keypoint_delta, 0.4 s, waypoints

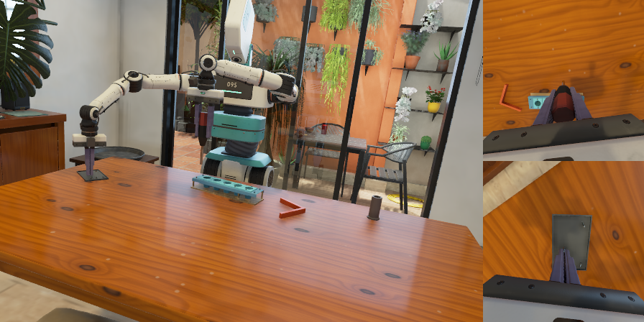R -620 475 1501, 0 100 0, 86 0 51, 2. L -123 229 1335, 1 100 1, -94 1 33, 34. Base. Camera 500, 2 23 97, 100 -10 0

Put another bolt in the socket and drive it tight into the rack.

R526476494537498480522497485 L500499501532499488467500510 B500500500
